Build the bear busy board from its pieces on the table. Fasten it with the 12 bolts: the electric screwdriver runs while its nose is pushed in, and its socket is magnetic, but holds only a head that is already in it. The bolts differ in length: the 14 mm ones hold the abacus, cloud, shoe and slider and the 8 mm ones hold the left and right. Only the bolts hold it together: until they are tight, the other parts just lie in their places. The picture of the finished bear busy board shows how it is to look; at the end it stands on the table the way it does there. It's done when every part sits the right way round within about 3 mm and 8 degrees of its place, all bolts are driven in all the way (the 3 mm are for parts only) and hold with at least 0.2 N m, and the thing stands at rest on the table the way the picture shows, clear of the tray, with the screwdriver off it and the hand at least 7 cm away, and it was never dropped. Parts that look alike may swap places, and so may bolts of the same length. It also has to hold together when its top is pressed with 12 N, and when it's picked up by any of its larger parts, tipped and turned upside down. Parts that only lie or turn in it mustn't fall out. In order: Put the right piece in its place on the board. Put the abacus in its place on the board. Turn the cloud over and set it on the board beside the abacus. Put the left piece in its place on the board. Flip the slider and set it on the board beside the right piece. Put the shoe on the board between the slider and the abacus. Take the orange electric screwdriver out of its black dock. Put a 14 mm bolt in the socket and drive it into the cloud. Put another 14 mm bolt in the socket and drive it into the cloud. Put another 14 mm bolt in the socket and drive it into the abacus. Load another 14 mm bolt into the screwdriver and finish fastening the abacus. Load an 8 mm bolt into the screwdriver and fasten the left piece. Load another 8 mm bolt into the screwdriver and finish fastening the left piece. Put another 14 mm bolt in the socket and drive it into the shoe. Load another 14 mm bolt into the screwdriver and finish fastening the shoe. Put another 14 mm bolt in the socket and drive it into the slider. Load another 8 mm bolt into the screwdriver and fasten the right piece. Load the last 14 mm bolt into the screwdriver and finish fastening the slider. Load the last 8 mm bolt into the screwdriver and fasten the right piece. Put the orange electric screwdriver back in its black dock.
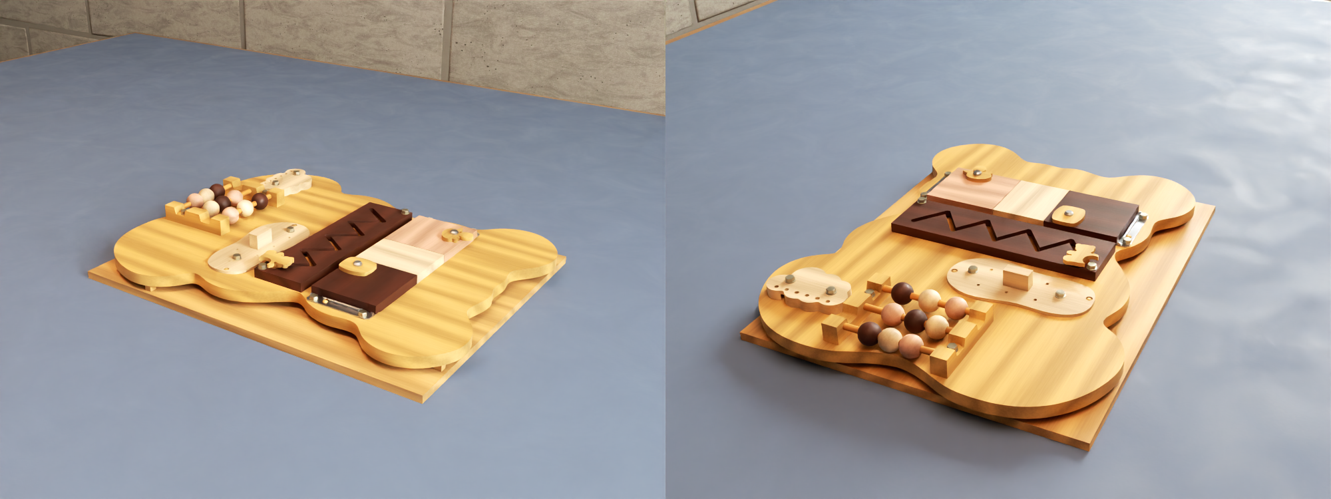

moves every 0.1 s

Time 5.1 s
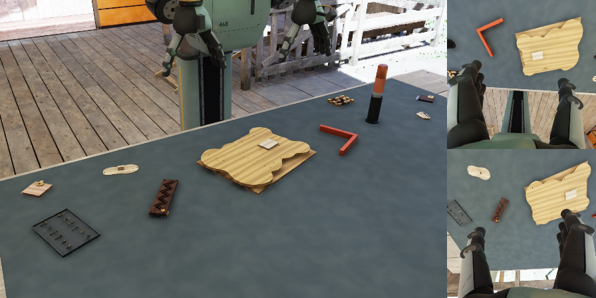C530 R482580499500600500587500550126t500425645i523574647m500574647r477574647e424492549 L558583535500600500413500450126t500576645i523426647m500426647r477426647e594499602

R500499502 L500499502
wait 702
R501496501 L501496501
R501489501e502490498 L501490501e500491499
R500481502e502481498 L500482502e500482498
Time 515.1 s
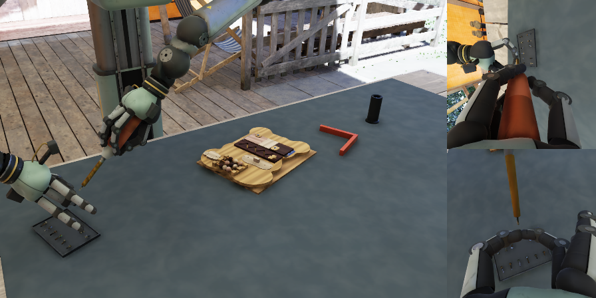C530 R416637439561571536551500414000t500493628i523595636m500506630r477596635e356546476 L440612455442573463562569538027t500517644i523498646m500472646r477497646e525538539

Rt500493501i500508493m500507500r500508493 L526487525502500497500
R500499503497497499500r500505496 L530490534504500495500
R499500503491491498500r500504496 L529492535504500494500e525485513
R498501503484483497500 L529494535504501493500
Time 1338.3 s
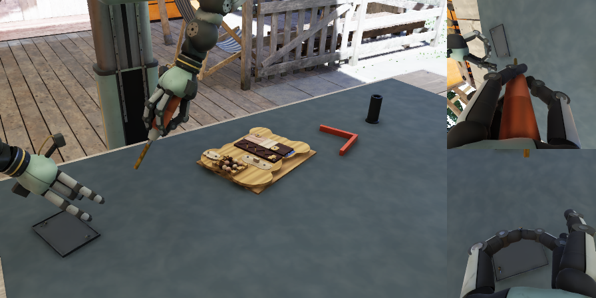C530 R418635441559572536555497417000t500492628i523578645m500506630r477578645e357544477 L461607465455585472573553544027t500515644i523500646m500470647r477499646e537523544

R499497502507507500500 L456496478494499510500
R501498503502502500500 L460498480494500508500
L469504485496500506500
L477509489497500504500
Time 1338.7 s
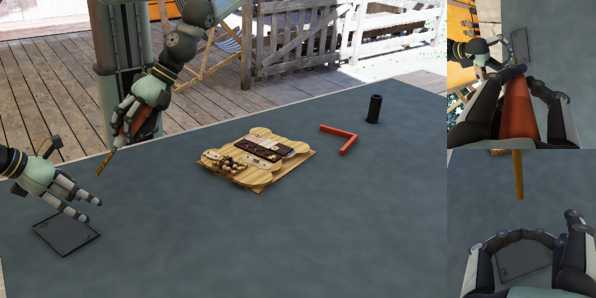C530 R418635441561570537552501414000t500492628i523578645m500506630r477578645e357544477 L445608456447578467566563541027t500515644i523500646m500470647r477499646e528530540

L483512492
L488510494
L494505498
hold
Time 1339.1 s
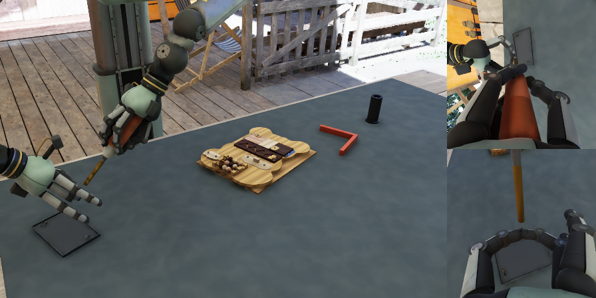C530 R418635441561570537552500414000t500492628i523578645m500506630r477578645e357544477 L440612454446577466566564540027t500515644i523500646m500470647r477499646e522534537

R500497503
hold
R500499502
hold
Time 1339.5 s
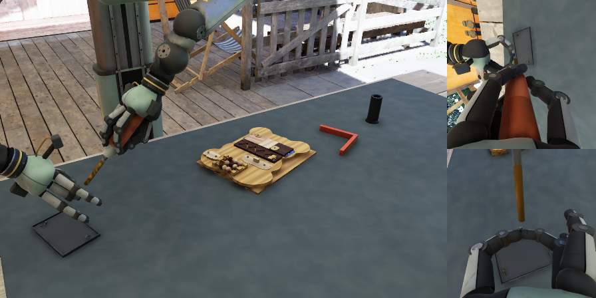C530 R418635441561570537552500414000t500492628i523578645m500506630r477578645e357544477 L440612454446577466566564540027t500515644i523500646m500470647r477499646e522534538

hold
hold
hold
hold
hold
hold
hold
hold
hold
hold
hold
hold
Rt500504497
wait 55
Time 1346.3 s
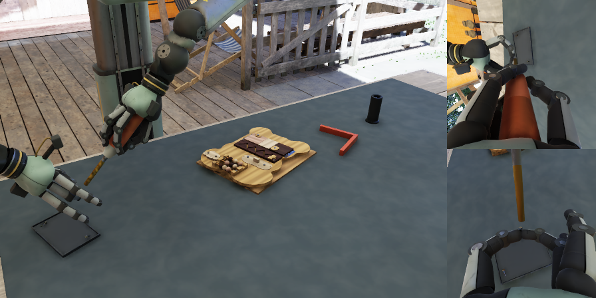C530 R418635441561570537552500414000t500492628i523578645m500506630r477578645e357544477 L440612454446577466566564540027t500515644i523500646m500470647r477499646e522534538

L499499501
L496500501
L495500501
R500498503 L497500500
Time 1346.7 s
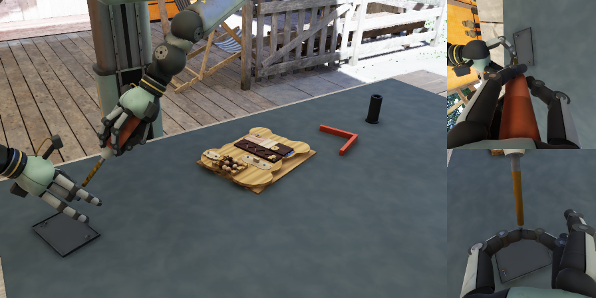C530 R418635441561570537552500414000t500492628i523578645m500506630r477578645e357544477 L439613453446577466566564540027t500515644i523500646m500470647r477499646e521534537

L498500500
L498500501
L499500501
L499500501
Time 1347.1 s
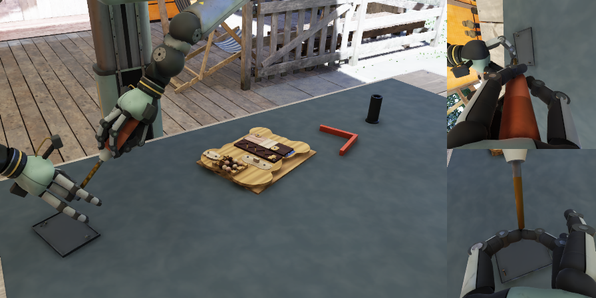C530 R417635441561571537552500414000t500492628i523578645m500506630r477578645e357544477 L438613453446577466566564540027t500515644i523500646m500470647r477499646e519535537

L499501501
L498502501
L497502501
L496502501
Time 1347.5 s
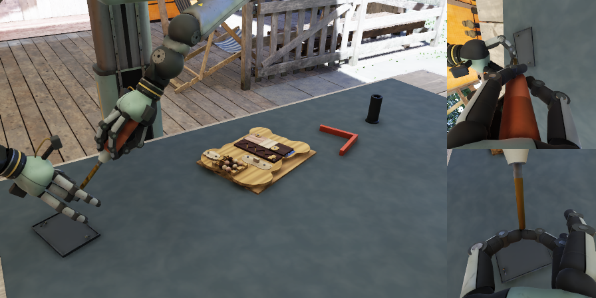C530 R417635441560571537552501414000t500492628i523578645m500506630r477578645e357544477 L437614452446577466566564540027t500515644i523500646m500470647r477499646e519535536

L496502501
L497502502e493498496
R504496503 L497502502
L498502501
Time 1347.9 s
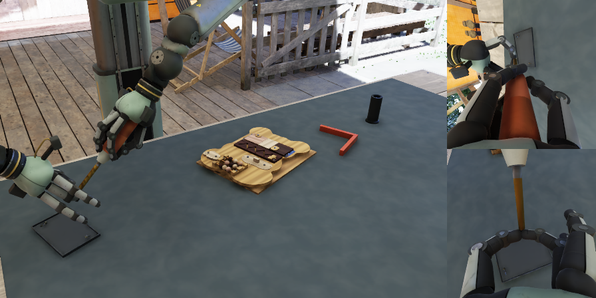C530 R417636441560571537551501414000t500492628i523578645m500506630r477578645e358544477 L437615452445577466565564540027t500515644i523500646m500470647r477499646e518535536

L498502501
hold
Rm500496498
Rm500495498
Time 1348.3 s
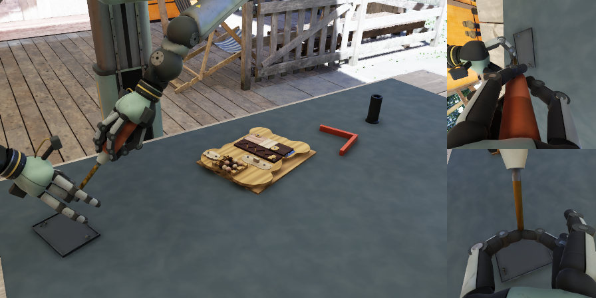C530 R417636441560571537552501414000t500492628i523578645m500506630r477578645e358544477 L436615452445577466565564540027t500515644i523500646m500470647r477499646e518535536

hold
hold
L500500502
L501498503
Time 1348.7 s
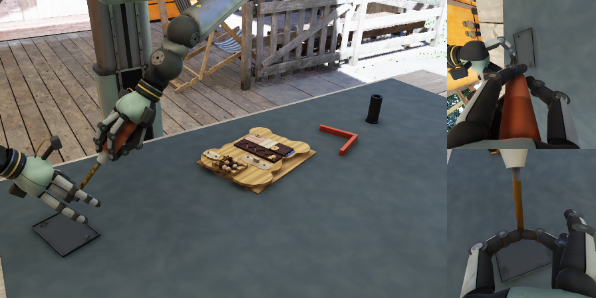C530 R417636441560571537552501414000t500492628i523578645m500506630r477578645e358544477 L437615452445577466565564540027t500515644i523500646m500470647r477499646e518535536

L502497503
L503497502
L502497502
hold
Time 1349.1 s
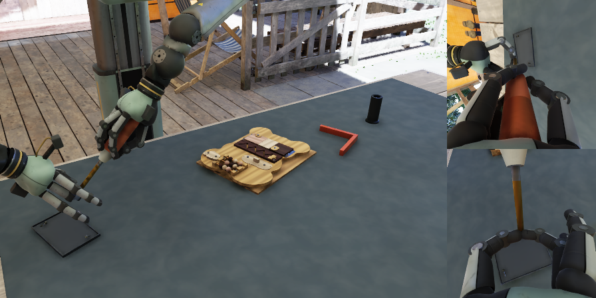C530 R418635441561570537552500414000t500492628i523578645m500506630r477578645e358544477 L438614453446577466566564540027t500515644i523500646m500470647r477499646e519534536

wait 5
Rm500496499
Rt500503498i500502499m500497499r500502499
Ri500504498m500498499r500504498
R499499502t500502498i500506497r500507497
R498500501i500507496r500507497
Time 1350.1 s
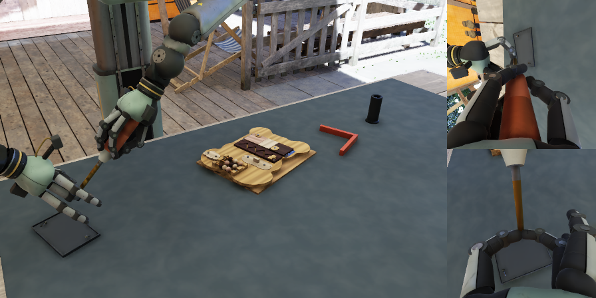C530 R417635441561570537552500414000t500492628i523582643m500506630r477583643e358544477 L437614453446577466566564540027t500515644i523500646m500470647r477499646e519534536

R497501501i500507496m500499500r500507497e503499497
R497502501t500502499i500506497r500505497
R496502500i500505497r500504497
R497501500t500501500m500498499r500503498
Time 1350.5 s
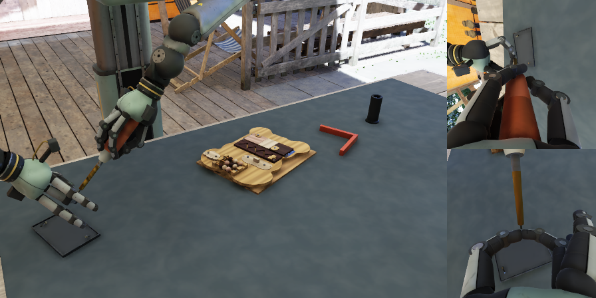C530 R416637440561570537552500414000t500493628i523589639m500506630r477589639e358544476 L438614453446577466566564540027t500515644i523500646m500470647r477499646e519535536

R499501502i500502498r500503498
Ri500502498m500498499
R500498503i500502499r500502499
Ri500502499
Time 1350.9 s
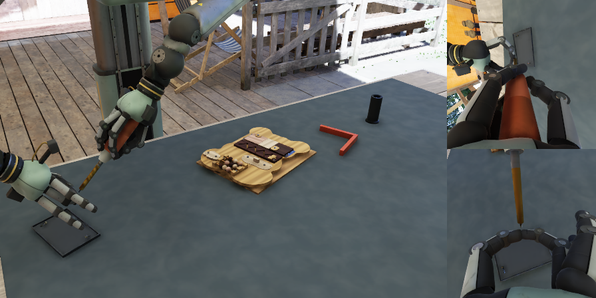C530 R416637440561570537552500414000t500493628i523592637m500505630r477592638e359544476 L438614453446577466566564540027t500515644i523500646m500470647r477499646e519535536

Rt500501500
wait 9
Ri500501500
hold
hold
Ri500502498
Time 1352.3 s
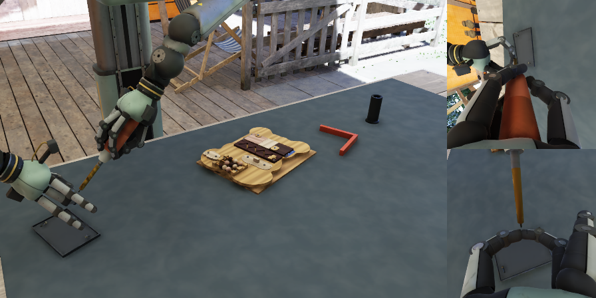C530 R416637440561570537552500414000t500493628i523594637m500506630r477592637e359544476 L438614453446577466566564540027t500515644i523500646m500470647r477499646e519535536

Ri500503497
hold
Ri500499501
hold
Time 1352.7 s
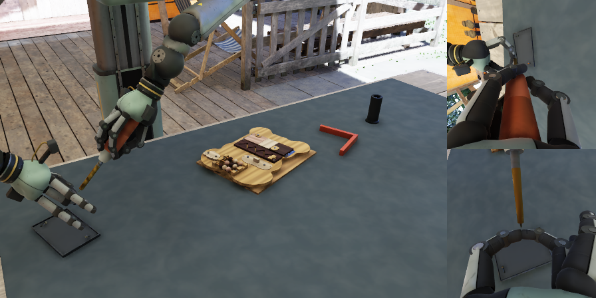C530 R416637440561570537552500414000t500493628i523596635m500506630r477592637e359544476 L438614453446577466566564540027t500515644i523500646m500470647r477499646e519535536

Ri500497502
Ri500500499
Ri500501499
Ri500499500
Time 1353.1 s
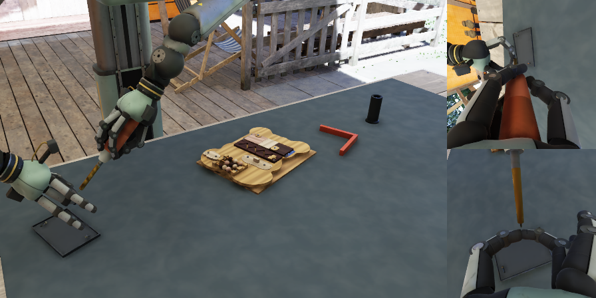C530 R416637440561570537552500414000t500493628i523594636m500506630r477592637e359544476 L438614453446577466566564540027t500515644i523500646m500470647r477499646e519535536

Ri500499501
hold
hold
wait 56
Ri500501500m500499499r500501499 L504495504
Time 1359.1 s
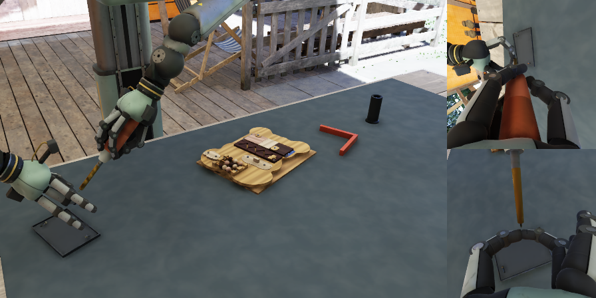C530 R416637440561570537552500414000t500493628i523593637m500506630r477592637e359544476 L438614453446577466566564540027t500515644i523500646m500470647r477499646e519535536

Rt500498500i500504497m500502500r500505496 L511488509
Rt500495500i500508494m500505500r500509493 L522485515500500499500
Rt500493500i500505496m500506500r500509493 L533488522502500497500
R498499503498499502500t500497500m500503500 L541492525503500496500
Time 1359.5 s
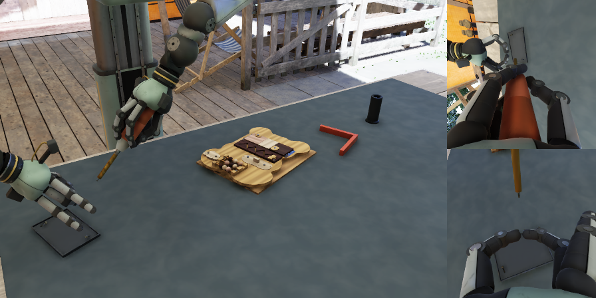C530 R416637440560571537552500415004t500489628i523599633m500510630r477601631e359544476 L449610460448579467568561541027t500515644i523500646m500470647r477499646e529532541

R491503503493498506500t500495501i500504496m500504501 L545495525503500496500e530487517
R484507504488495512500t500494500i500503497m500505500r500501499 L547497526503500495500
R478509505483493516500i500503497m500505500 L544497527503500495500
R476509505480492519500t500496500 L544498528503501495500
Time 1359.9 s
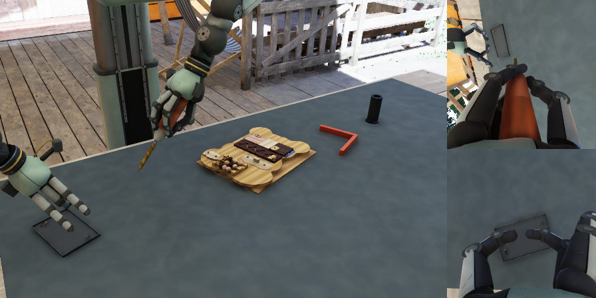C530 R407641441542587525559495420013t500484628i523599632m500515630r477602629e348542479 L469609470454584470572555543027t500515644i523500646m500470647r477499646e543527550

R475510504480491521500 L546499529503501495500e525488523
R476511504482490521500 L546499529503500495500
R475512503483491521500 L546498526503500495500
R477514503486492518500 L547497525503500495500e518487522
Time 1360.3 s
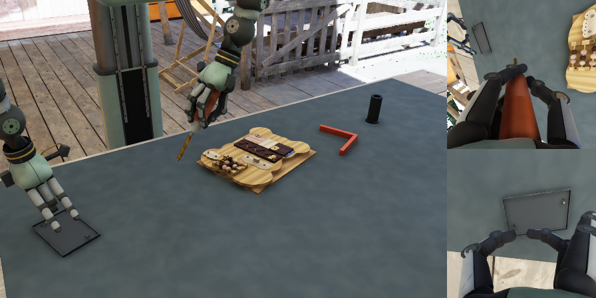C530 R396647441510599504571496430015t500482629i523599632m500516630r477603629e341539482 L490609482461588474576547545027t500515644i523500646m500470647r477499646e554522561

R486517503491495511500i500504496 L545497526503500495500
R493518503496497506500 L545497526503500495500
R496519502498499503500 L546498526504500495500
R499514501 L545499525504500495500e512488521
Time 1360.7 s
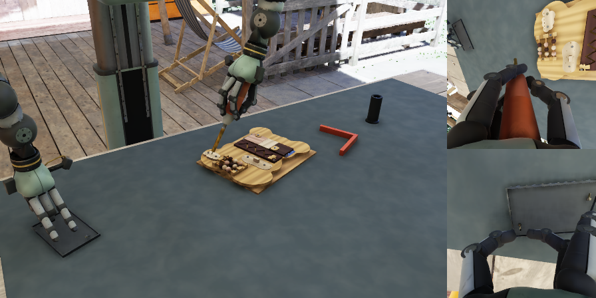C530 R392656442502600499574498433016t500482629i523599632m500516630r477603629e343542482 L510609492467592478579539547027t500515644i523500646m500470647r477499646e561518572

R500507502e506504498 L546499526503500495500
L545498526503500495500
L545497526503500495500
L543501527503500495500
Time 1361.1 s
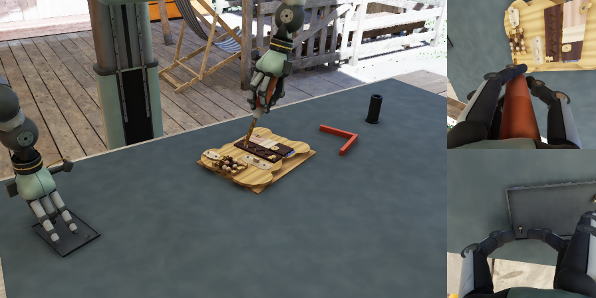C530 R392657442502600499574498433016t500482629i523599632m500516630r477603629e344542482 L530609503474595482581531549027t500515644i523500646m500470647r477499646e566512582

L544499526503500495500
L545501528503500495500
L544501527503500495500
L538503523503500495500
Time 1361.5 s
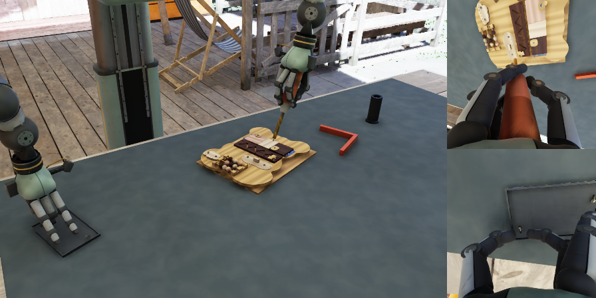C530 R393657442502600498574498433016t500482629i523599632m500516630r477603629e344542482 L549610514481597486583523550027t500515644i523500646m500470647r477499646e569511592

L530508518502500496500
L520515513502500497500
L512520508e499506496
Re503502499 L505523504
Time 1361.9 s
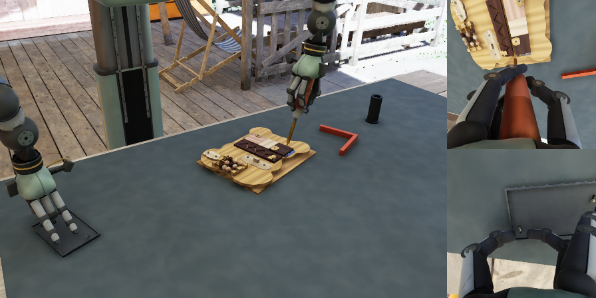C530 R393657442502600498574498433016t500482629i523599632m500516630r477603629e343543482 L558618518485598488584519550027t500515644i523500646m500470647r477499646e570512594

L501523502e498511492
L499516500
L498510502
hold
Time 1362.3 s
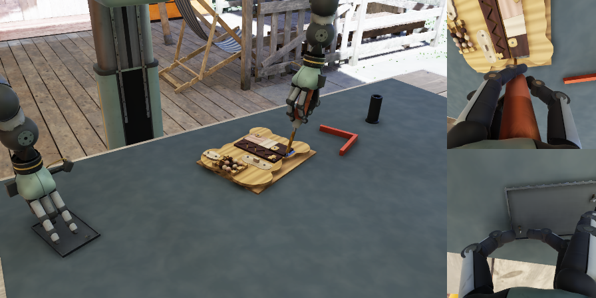C530 R393656442502600498574498433016t500482629i523599632m500516630r477603629e343543482 L557625518485598488584519550027t500515644i523500646m500470647r477499646e569516592

hold
hold
hold
R500499501
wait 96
L499499501
L498501501
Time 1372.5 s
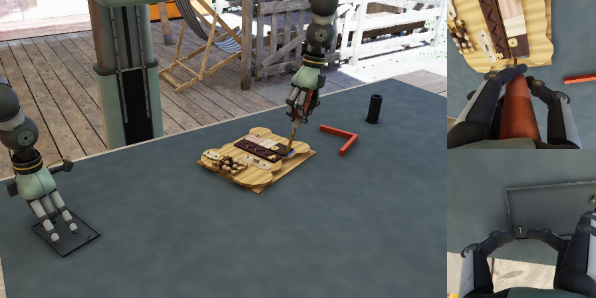C530 R393656442502600498574498433016t500482629i523599632m500516630r477603629e343543482 L557625518485598488584519550027t500515644i523500646m500470647r477499646e569516592

L498502501
L499501501
L500500501
L500500501
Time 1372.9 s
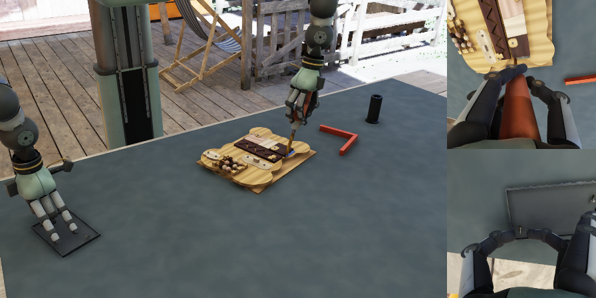C530 R393656442502600498574498433016t500482629i523599632m500516630r477603629e343543482 L557626518485598488584519550027t500515644i523500646m500470647r477499646e569517591

hold
L500499502
L500499502500500499500
L500498502500500498500
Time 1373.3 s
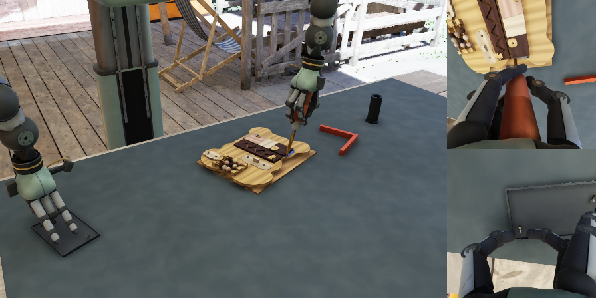C530 R393656442502600498574498433016t500482629i523599632m500516630r477603629e343543482 L557626518485598488584519550027t500515644i523500646m500470647r477499646e569517591

L498497500501500497500
L496497498503500496500
L493497496504500494500
L492496495504500493500
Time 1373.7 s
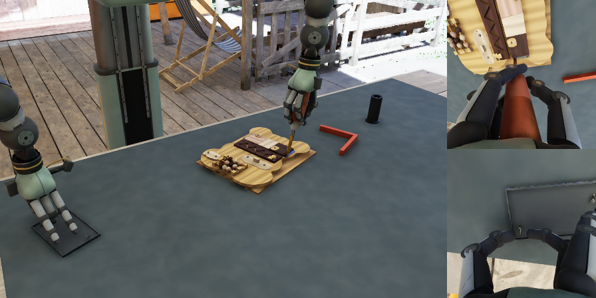C530 R393656442502600498574498433016t500482629i523599632m500516630r477603629e343543482 L556626517491599492585512551027t500515644i523500646m500470647r477499646e568516587

L491495496505500492500
L490496496505500492500
L490497496505500492500
L490498497505500492500
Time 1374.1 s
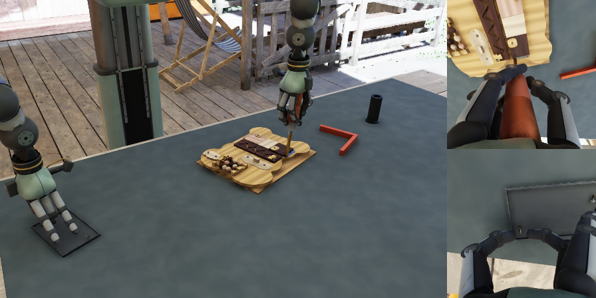C530 R393656442502600498574498433016t500482629i523599632m500516630r477603629e343543482 L552625515503600499586498551027t500515644i523500646m500470647r477499646e565515578

L492498498504500493500
L496498499
hold
hold
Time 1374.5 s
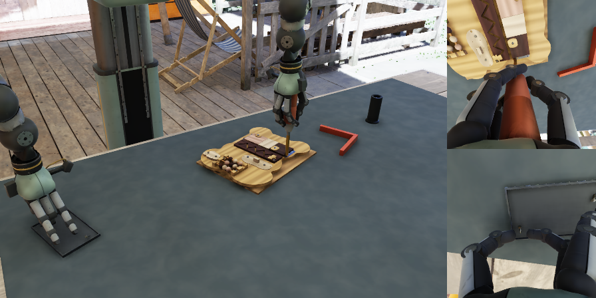C530 R392657442502600499574498433016t500482629i523599632m500516630r477603629e343543482 L550625514509600502585491551027t500515644i523500646m500470647r477499646e562515573

L500499502
hold
hold
hold
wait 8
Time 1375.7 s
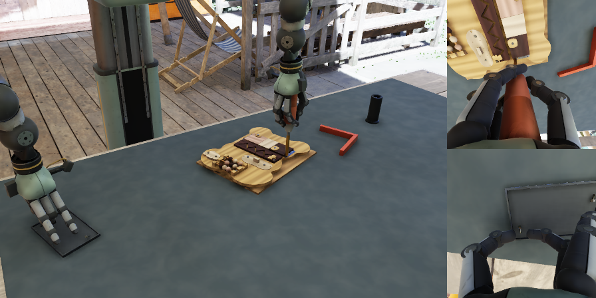C530 R393657442502600498574498433016t500482629i523599632m500516630r477603629e343543482 L550625514509600502585491551027t500515644i523500646m500470647r477499646e563515573

hold
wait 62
L500501502
L499503502
L499502502
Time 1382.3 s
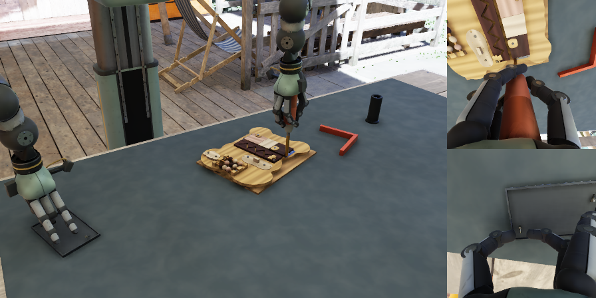C530 R392656442502600498574498433016t500482629i523599632m500516630r477603629e343543482 L550625514509600502585491551027t500515644i523500646m500470647r477499646e562515573

L500503502
L500504502
hold
L500503502
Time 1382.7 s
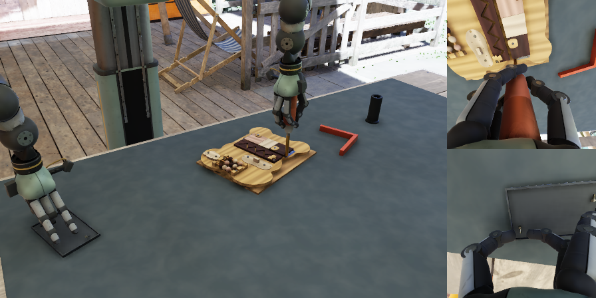C530 R392657442502600498574498433016t500482629i523599632m500516630r477603629e343543482 L550626514509600502585491551027t500515644i523500646m500470647r477499646e562516573

L500503502
hold
L500503502
hold
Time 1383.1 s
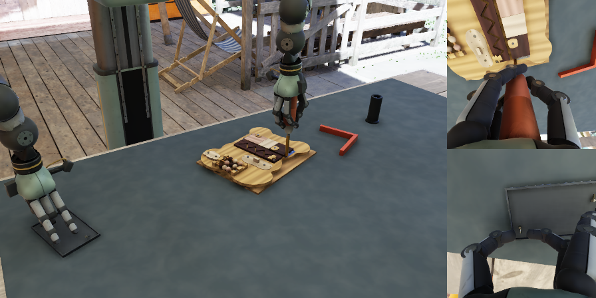C530 R392657442502600498574498433016t500482629i523599632m500516630r477603629e343543482 L550626514509600502585491551027t500515644i523500646m500470647r477499646e562516573

L500503502
hold
hold
hold
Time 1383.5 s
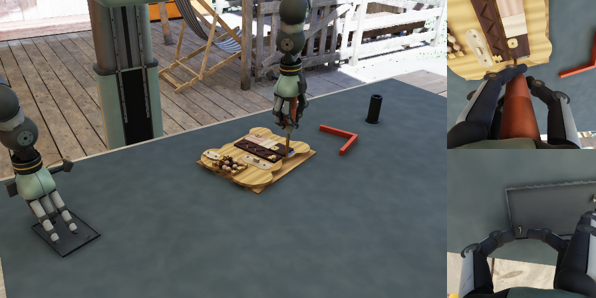C530 R392657442502600498574498433016t500482629i523599632m500516630r477603629e343543482 L550626514509600502585491551027t500515644i523500646m500470647r477499646e562516573

hold
Le501529510
L500503503
Li500499500
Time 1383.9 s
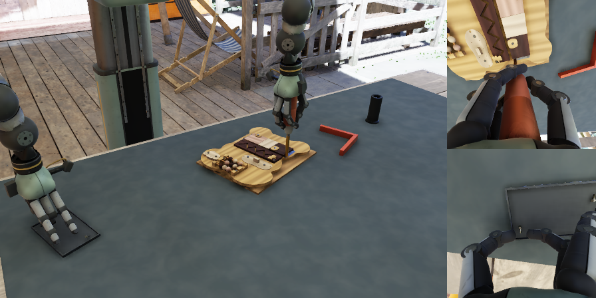C530 R392656442502600498574498433016t500482629i523599632m500516630r477603629e343543482 L550626514509600502585491551027t500515644i523500646m500470646r477499646e563523576

R500500500
R500504499500499501500 L499503502
R501506500 Lr500499500
R501506500 L500504502
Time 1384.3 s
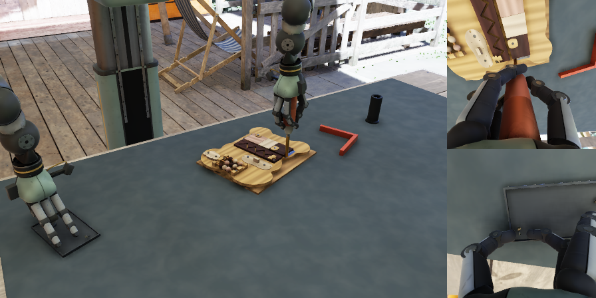C530 R393659441501600499575498434016t500482629i523599632m500516630r477603629e345544481 L550627514509600502585491551027t500515644i523500646m500470646r477499646e563523576

R501505501
R500504501
R500503501t500500501
hold
